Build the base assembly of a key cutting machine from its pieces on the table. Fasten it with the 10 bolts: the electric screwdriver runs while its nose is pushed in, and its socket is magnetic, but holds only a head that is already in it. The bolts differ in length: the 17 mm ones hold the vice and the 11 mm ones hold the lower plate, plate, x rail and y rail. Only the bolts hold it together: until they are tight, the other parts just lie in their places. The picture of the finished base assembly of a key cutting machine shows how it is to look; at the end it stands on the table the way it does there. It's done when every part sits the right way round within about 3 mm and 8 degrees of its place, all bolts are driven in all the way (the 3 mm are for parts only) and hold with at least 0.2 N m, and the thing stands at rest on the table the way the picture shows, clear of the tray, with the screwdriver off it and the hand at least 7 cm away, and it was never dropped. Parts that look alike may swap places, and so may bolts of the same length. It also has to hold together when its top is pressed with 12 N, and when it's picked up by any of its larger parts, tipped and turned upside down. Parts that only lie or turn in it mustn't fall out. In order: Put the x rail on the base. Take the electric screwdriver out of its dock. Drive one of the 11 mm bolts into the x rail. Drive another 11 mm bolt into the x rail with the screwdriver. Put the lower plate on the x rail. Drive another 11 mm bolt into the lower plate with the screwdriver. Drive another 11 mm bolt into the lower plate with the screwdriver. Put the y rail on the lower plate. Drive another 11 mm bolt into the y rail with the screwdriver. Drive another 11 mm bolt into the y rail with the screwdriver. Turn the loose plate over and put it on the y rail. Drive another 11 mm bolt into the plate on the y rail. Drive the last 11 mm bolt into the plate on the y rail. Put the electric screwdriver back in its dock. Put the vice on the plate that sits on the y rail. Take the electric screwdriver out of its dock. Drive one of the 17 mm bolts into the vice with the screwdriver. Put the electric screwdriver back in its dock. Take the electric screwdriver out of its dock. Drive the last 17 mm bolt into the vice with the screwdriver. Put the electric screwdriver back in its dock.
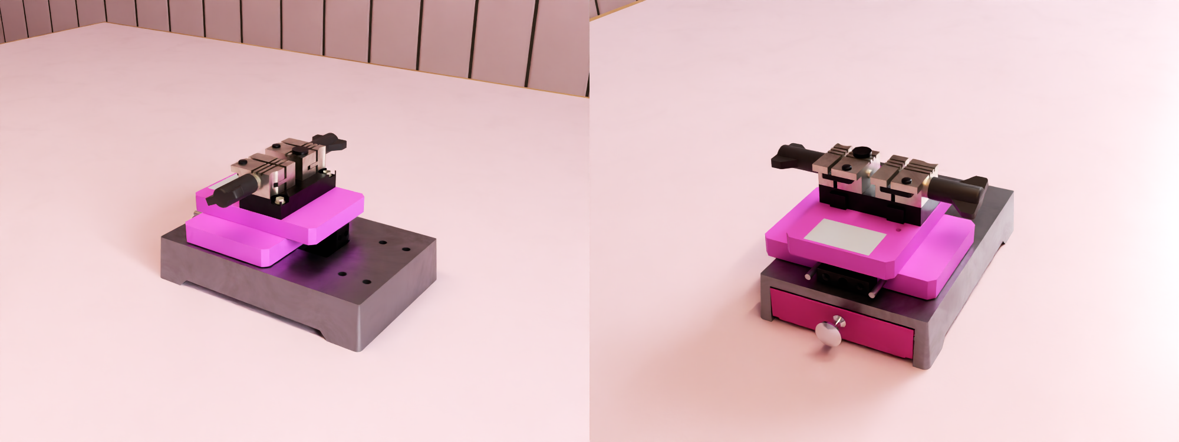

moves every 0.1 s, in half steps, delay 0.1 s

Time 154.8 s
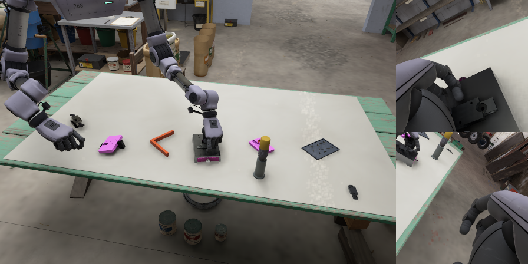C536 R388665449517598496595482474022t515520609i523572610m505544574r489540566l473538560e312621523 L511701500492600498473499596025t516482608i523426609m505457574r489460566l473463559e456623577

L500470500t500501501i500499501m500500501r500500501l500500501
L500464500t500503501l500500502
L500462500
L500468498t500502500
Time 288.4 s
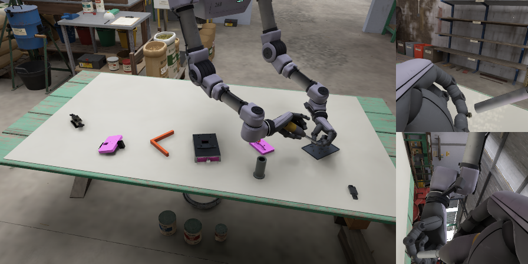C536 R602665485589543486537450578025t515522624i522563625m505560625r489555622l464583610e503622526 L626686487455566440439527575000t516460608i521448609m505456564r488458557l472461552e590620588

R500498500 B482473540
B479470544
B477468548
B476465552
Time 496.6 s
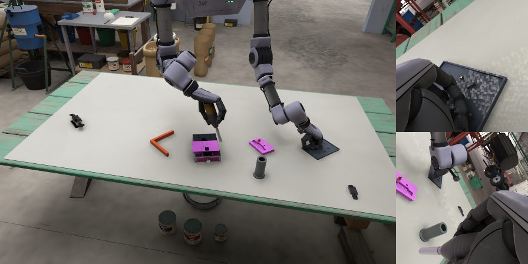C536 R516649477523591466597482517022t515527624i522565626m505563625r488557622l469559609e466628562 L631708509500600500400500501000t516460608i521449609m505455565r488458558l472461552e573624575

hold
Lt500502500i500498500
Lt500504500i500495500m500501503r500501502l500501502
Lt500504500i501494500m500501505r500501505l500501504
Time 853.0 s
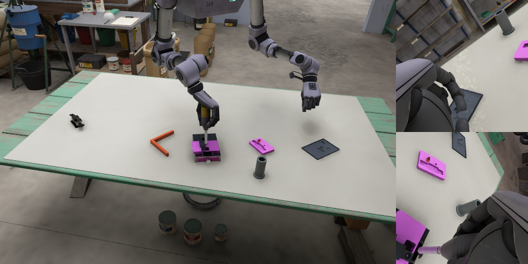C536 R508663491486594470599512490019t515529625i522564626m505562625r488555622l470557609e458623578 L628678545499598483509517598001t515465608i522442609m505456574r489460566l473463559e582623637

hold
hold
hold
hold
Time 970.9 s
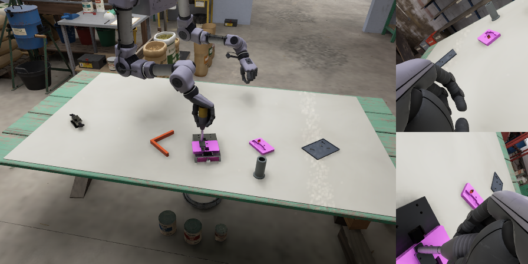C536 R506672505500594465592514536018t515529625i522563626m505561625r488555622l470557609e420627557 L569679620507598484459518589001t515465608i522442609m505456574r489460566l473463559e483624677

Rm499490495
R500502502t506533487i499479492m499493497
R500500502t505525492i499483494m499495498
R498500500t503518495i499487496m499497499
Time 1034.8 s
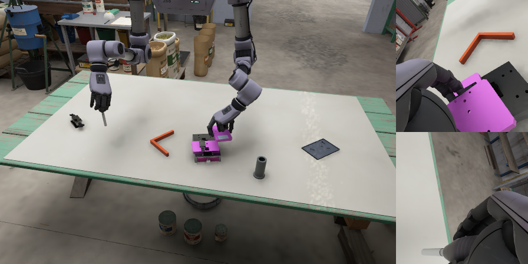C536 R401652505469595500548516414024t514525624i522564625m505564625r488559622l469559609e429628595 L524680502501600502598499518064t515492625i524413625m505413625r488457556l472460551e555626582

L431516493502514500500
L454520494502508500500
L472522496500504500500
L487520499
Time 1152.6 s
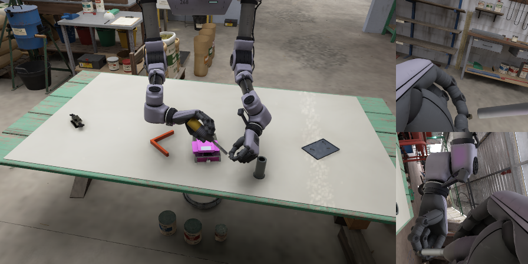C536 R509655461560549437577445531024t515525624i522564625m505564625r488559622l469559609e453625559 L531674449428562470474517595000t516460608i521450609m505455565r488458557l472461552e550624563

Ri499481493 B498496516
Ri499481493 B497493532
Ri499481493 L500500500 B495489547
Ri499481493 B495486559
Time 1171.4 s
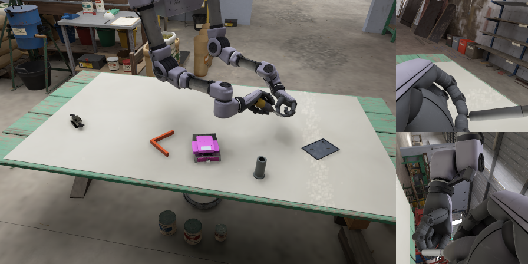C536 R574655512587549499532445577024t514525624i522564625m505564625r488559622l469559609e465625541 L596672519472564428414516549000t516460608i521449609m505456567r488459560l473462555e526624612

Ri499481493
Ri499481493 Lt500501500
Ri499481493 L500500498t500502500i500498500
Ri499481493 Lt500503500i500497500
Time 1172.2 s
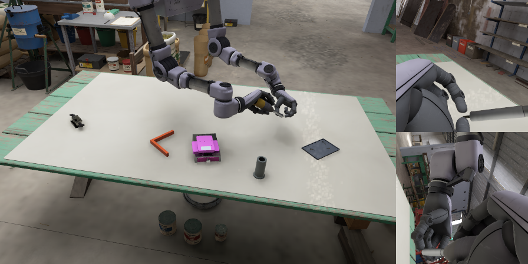C536 R574655512587549499532445577024t514525624i522564625m505564625r488559622l469559609e465625541 L596672519472564429414516549000t516465608i522443609m505456568r488459561l473462555e526624612

Ri499481493 Lm500500504r500501504l500501503
Ri499481493 Lm500500503l500500502
Ri499481493 L501498504
Ri499481493 L502494508r500500501
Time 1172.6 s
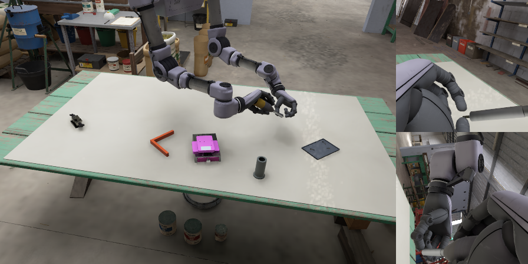C536 R574655512587549499532445577024t514525624i522564625m505564625r488559622l469559609e465625541 L596672519472564428414516549001t516465608i522442609m505456573r489460565l473463559e526624612

R500498500i499481493 L504488518502502500500m500500501
R498496500i499481493 L506486527503502495500
R490492500i499481493 L506488544506506488500
R480488501500500502500i499481493 L504494561510512481500
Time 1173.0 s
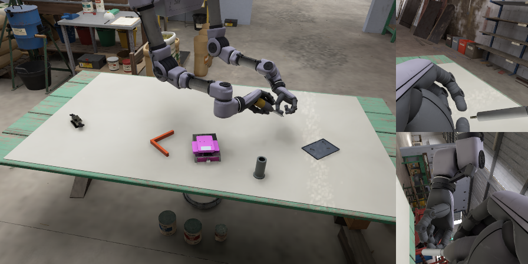C536 R574655512587549499532445577024t514525624i522564625m505564625r488559622l469559609e465625541 L597670524472566430415518550001t516465608i522442609m505456574r489460566l473462559e526625615

R463488500500502508500i499481493 L501500574514520472500
R448490498499504515500i499481493 L499508584519524465500
R433494495499508523500i499481493 L495512592522528462500
R422498491499510531500i499481493 L493514596522530464500
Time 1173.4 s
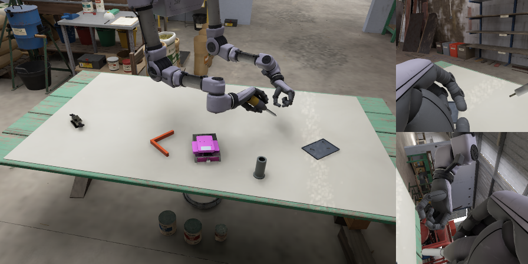C536 R565653512583556497538448577024t514525624i522564625m505564625r488559622l469559609e459627544 L597671541479579442429528564001t516465608i522442609m505456574r489460566l473462559e525627627

R417502488498512537500i499481493 L493516596523530466500
R417504486497514540500i499481493 L495516592525532467500
R417506486497514540500i499481493 L494516590526534469500
R413508489495516542500i499481493 L496516589526534471500
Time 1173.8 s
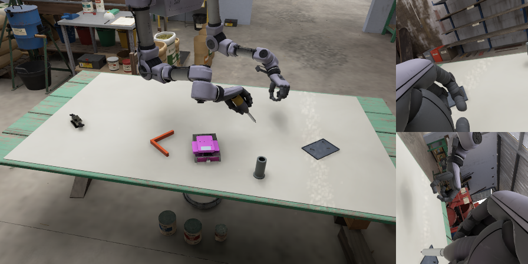C536 R546654509564576489557462573024t514525624i522564625m505564625r488559622l469559609e447628550 L596674562490592462454530584001t516465608i522442609m505456574r489460566l473462559e525627644

R414508491495516542500i499481493 L497516583525530476500
R413506489495516540500i499481493 L496514573522526480500
R412506485493516541500 L496510552517520486500
R412508483491518541500 L497506533512514491500
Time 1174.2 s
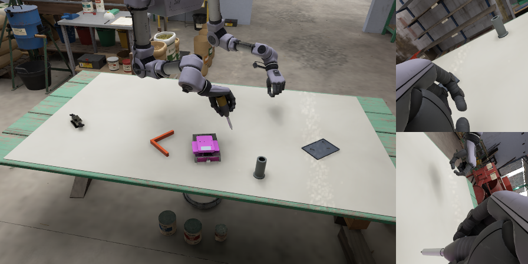C536 R526657507537591480574484566024t514525624i522564625m505564625r488559622l469559609e440628555 L596678580501598480478520596001t516465608i522442609m505456574r489460566l473462559e526625657

R416508484491518539500 L499502515
R423512487492516537500
R440516491492510528500 L498502500500500500500
R457518493494508520500 L500500500
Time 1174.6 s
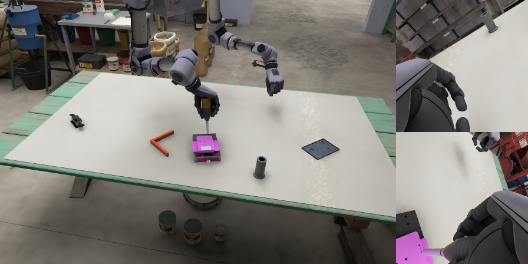C536 R508659503509595472582509557024t514525624i522564625m505564625r488559622l469559609e436627560 L595678583503599483483517597001t516465608i522442609m505456574r489460566l473462559e527624660

R477516497496504511500
R491514498
R500508498500500502500
hold
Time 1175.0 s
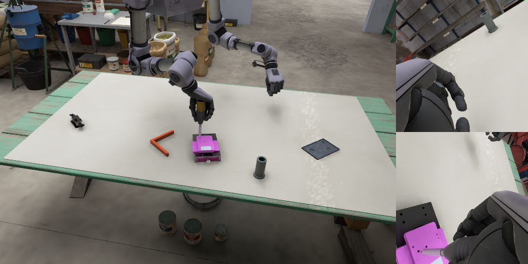C536 R503663503502595469582516554024t514525624i522564625m505564625r488559622l469559609e434627562 L595678583503599483483517597001t516465608i522442609m505456574r489460566l473462559e527624661

hold
hold
hold
hold
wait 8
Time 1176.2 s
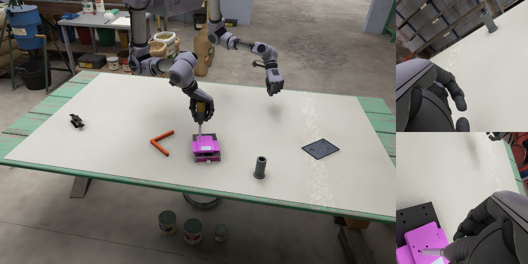C536 R503663502502595470582516554024t514525624i522564625m505564625r488559622l469559609e435627561 L595678583503599483483517597001t516465608i522442609m505456574r489460566l473462559e527624661

hold
hold
hold
hold
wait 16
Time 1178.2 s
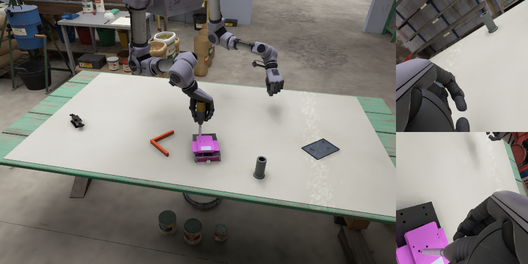C536 R503663502502595470582516554024t514525624i522564625m505564625r488559622l469559609e435627561 L595678583503599483483517597001t516465608i522442609m505456574r489460566l473462559e527624661

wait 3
Rt505538484
hold
hold
Rt504538484
hold
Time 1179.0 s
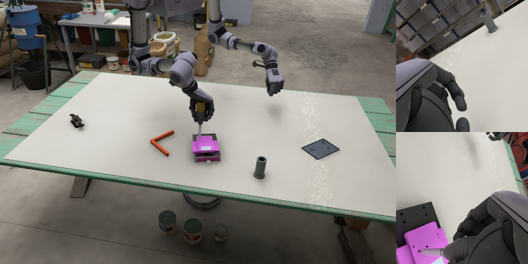C536 R503663502502595470582516554024t515525624i522564625m505564625r488559622l469559609e435627561 L595678583503599483483517597001t516465608i522442609m505456574r489460566l473462559e527624661

hold
hold
hold
hold
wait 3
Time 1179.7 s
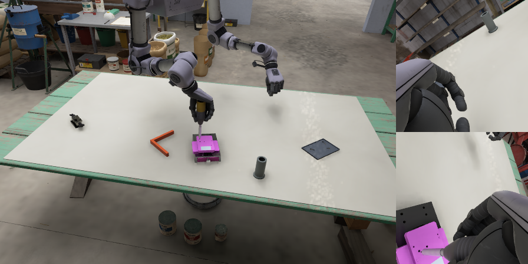C536 R503663502502595470582516554024t515525624i522564625m505564625r488559622l469559609e435627561 L595678583503599483483517597001t516465608i522442609m505456574r489460566l473462559e527624661

hold
hold
hold
hold
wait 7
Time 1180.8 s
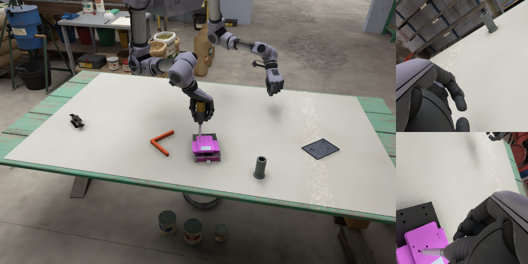C536 R503663502502595470582516554024t515525624i522564625m505564625r488559622l469559609e435627561 L595678583503599483483517597001t516465608i522442609m505456574r489460566l473462559e527624661

hold
hold
hold
Rt503538484
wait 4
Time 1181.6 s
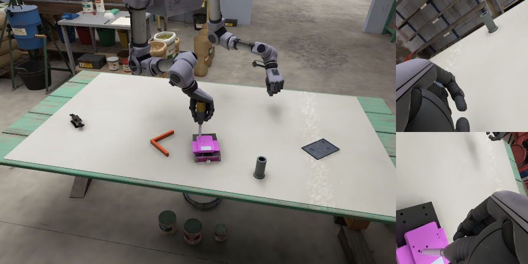C536 R503663502502595470582516554024t514525624i522564625m505564625r488559622l469559609e435627561 L595678583503599483483517597001t516465608i522442609m505456574r489460566l473462559e527624661

hold
hold
hold
Rt504538484
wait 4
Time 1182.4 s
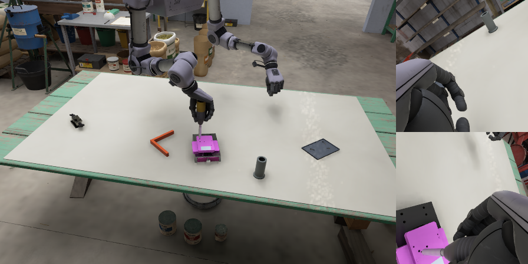C536 R503663502502595470582516554024t514525624i522564625m505564625r488559622l469559609e435627561 L595678583503599483483517597001t516465608i522442609m505456574r489460566l473462559e527624661

hold
hold
hold
hold
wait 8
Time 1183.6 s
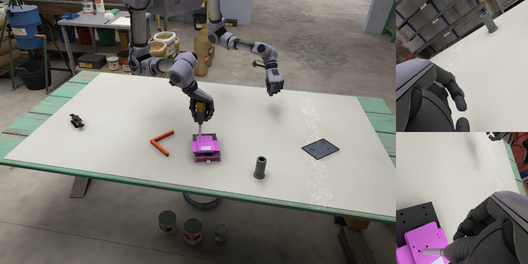C536 R503663502502595470582516554024t514525624i522564625m505564625r488559622l469559609e435627561 L595678583503599483483517597001t516465608i522442609m505456574r489460566l473462559e527624661

Rt505538484
hold
hold
Ri499480492
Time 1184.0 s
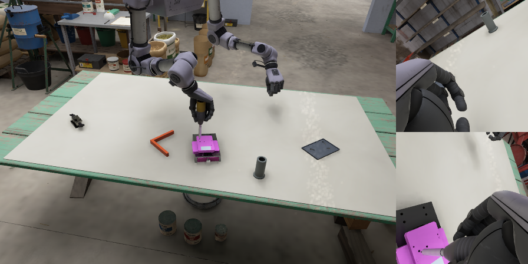C536 R503663502502595470582516554024t515525624i522564625m505564625r488559622l469559609e435627561 L595678583503599483483517597001t516465608i522442609m505456574r489460566l473462559e527624661

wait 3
R502500500
R502506501
R502508501498500499500t504538484
R500508502
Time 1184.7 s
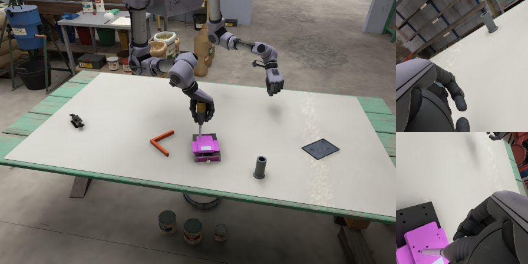C536 R504664503502595470583516554024t515525624i522564625m505564625r488559622l469559609e435627562 L595678583503599483483517597001t516465608i522442609m505456574r489460566l473462559e527624661

R500504500
hold
hold
hold
hold
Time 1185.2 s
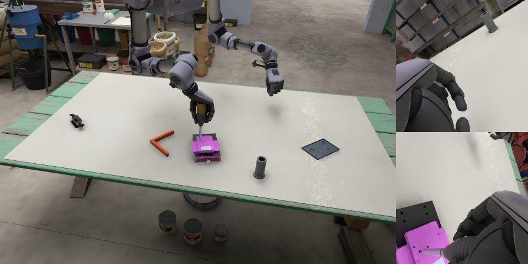C536 R504665503502595469583516554024t515525624i522564625m505564625r488559622l469559609e435627562 L595678583503599483483517597001t516465608i522442609m505456574r489460566l473462559e527624661

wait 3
R498500500
R498502500
R499506502
R500508502
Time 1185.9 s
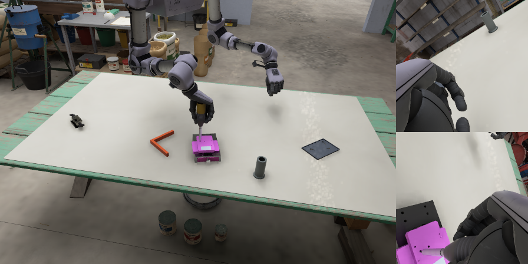C536 R503666503502595469583516554024t515525624i522564625m505564625r488559622l469559609e434627563 L595678583503599483483517597001t516465608i522442609m505456574r489460566l473462559e527624661

R500508500
R500508500
R500508500
R500506502
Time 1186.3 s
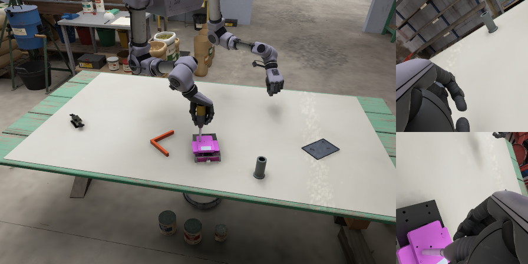C536 R503668503502595469583516554024t515525624i522564625m505564625r488559622l469559609e434627563 L595678583503599483483517597001t516465608i522442609m505456574r489460566l473462559e527624661

R498504500
R500498500
hold
hold
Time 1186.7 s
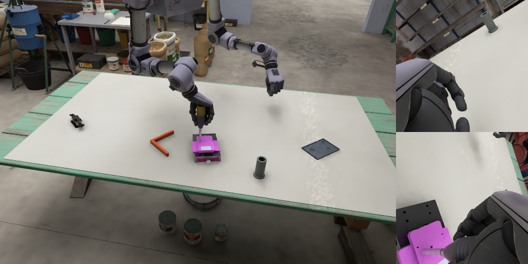C536 R503668503502595469583516554024t514525624i522564625m505564625r488559622l469559609e434627563 L595678583503599483483517597001t516465608i522442609m505456574r489460566l473462559e527624661

Ri499481493
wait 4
R498502500
R498504500
R498506500
R498508500
R498506500500502500500
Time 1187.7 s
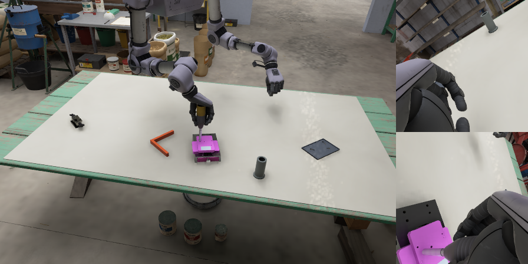C536 R503668503502595469583516554024t514525624i522564625m505564625r488559622l469559609e434627563 L595678583503599483483517597001t516465608i522442609m505456574r489460566l473462559e527624661

R498506500
R499506502
R499508502
hold
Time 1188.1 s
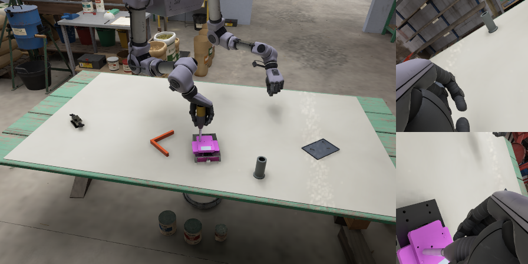C536 R503669503502595469583516553024t514525624i522564625m505564625r488559622l469559609e434627563 L595678583503599483483517597001t516465608i522442609m505456574r489460566l473462559e527624661

hold
R498506500
R498508500502502501500
hold
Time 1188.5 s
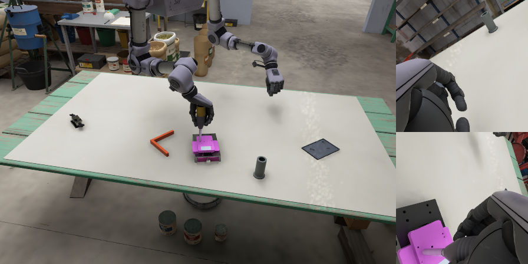C536 R503669503502595469583516553024t514525624i522564625m505564625r488559622l469559609e434627564 L595678583503599483483517597001t516465608i522442609m505456574r489460566l473462559e527624661

hold
R499506502500500500500
R499508502
hold
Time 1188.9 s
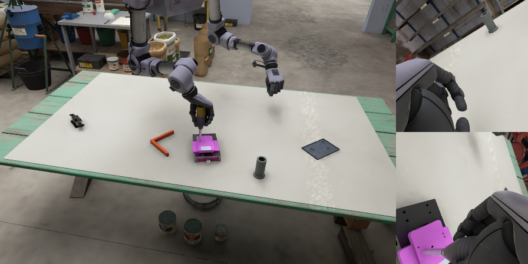C536 R503669503502595469584515553024t514525624i522564625m505564625r488559622l469559609e434627563 L595678583503599483483517597001t516465608i522442609m505456574r489460566l473462559e527624661

hold
hold
hold
R499506502500502500500
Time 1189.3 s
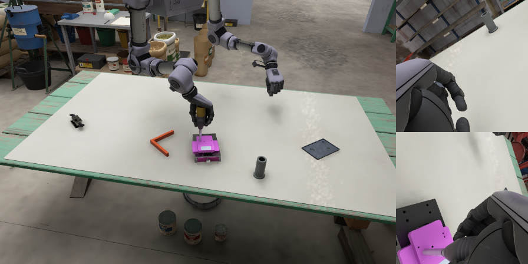C536 R503669503502595469584516553024t514525624i522564625m505564625r488559622l469559609e434627564 L595678583503599483483517597001t516465608i522442609m505456574r489460566l473462559e527624661

hold
hold
R498506500
hold
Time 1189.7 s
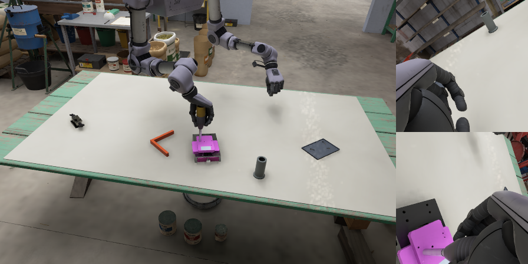C536 R503669503502595469584516552024t514525624i522564625m505564625r488559622l469559609e434626564 L595678583503599483483517597001t516465608i522442609m505456574r489460566l473462559e527624661

R498508500
hold
hold
hold
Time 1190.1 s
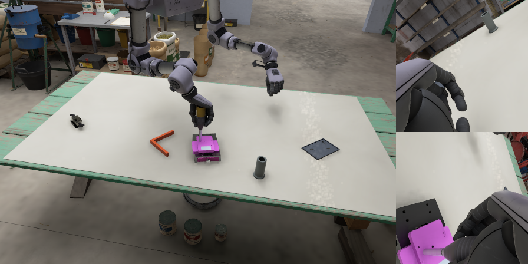C536 R503670503502595469584515552024t514525624i522564625m505564625r488559622l469559609e433627564 L595678583503599483483517597001t516465608i522442609m505456574r489460566l473462559e527624661

R496508501
hold
R499508502500502502500
R499508502
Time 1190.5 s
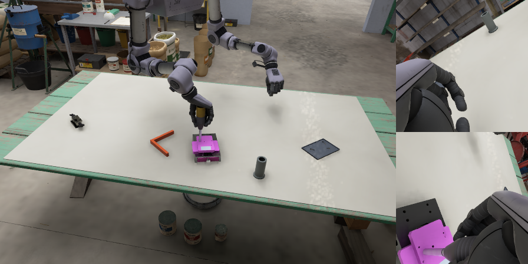C536 R503670503502595469584515552024t514525624i522564625m505564625r488559622l469559609e433626564 L595678583503599483483517597001t516465608i522442609m505456574r489460566l473462559e527624661

hold
R496508501
hold
hold
